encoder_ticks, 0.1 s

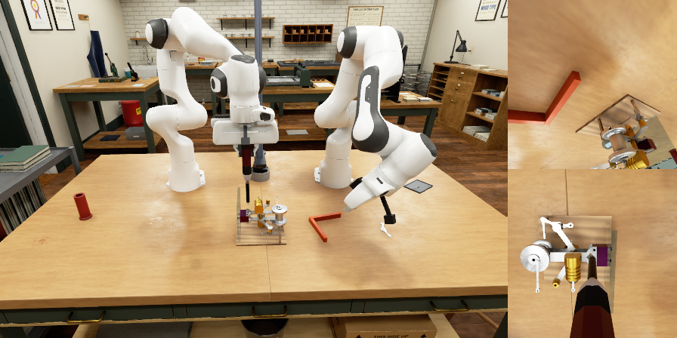R joints 13 -10 24 131 5 58 33, 450 -61 323, 0 1 -100, 0 -100 -1, 28. L joints -16 13 17 129 34 58 19, 540 267 171, -23 -52 -82, 69 -69 24, 34. Camera 1300 -54 674, -90 2 -43, 2 100 -1
2190,1933,2321,3533,2106,2711,2429,28,1869,2192,2245,3521,2434,2704,2268,34

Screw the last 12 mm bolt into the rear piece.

2188,1948,2325,3552,2092,2684,2439,0,1862,2185,2249,3534,2419,2687,2162,34
